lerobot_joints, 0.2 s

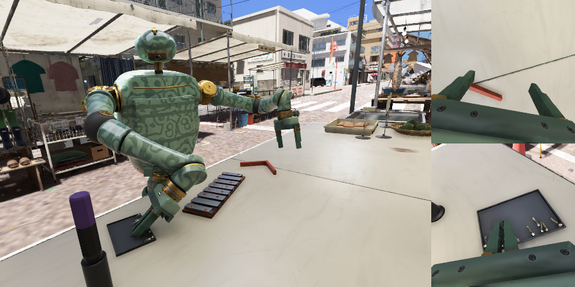R joints 93 15 -111 64 120 -139 24, 566 -272 18, -12 -76 -64, -99 15 0, 6. L joints 48 67 -29 109 106 -114 -35, 504 412 103, 21 0 -98, 96 -18 20, 105. Torso joints 225. Base. Camera 1112 -370 374, -81 53 -25, 56 83 -5
{"right_j1.pos": 93.0, "right_j2.pos": 15.0, "right_j3.pos": -111.3, "right_j4.pos": 63.9, "right_j5.pos": 120.4, "right_j6.pos": -138.9, "right_j7.pos": 24.1, "right_grip.pos": 6, "left_j1.pos": 48.5, "left_j2.pos": 67.2, "left_j3.pos": -29.0, "left_j4.pos": 108.5, "left_j5.pos": 106.4, "left_j6.pos": -113.6, "left_j7.pos": -34.6, "left_grip.pos": 95, "t1.pos": 224.8, "forward.pos": 0.0, "left.pos": 0.0, "turn_left.pos": 0.0}

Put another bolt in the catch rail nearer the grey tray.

{"right_j1.pos": 93.9, "right_j2.pos": 15.3, "right_j3.pos": -111.7, "right_j4.pos": 64.9, "right_j5.pos": 121.5, "right_j6.pos": -139.4, "right_j7.pos": 24.7, "right_grip.pos": 0, "left_j1.pos": 48.5, "left_j2.pos": 67.2, "left_j3.pos": -29.0, "left_j4.pos": 108.6, "left_j5.pos": 106.4, "left_j6.pos": -113.6, "left_j7.pos": -34.6, "left_grip.pos": 95, "t1.pos": 224.8, "forward.pos": 0.0, "left.pos": 0.0, "turn_left.pos": 0.0}
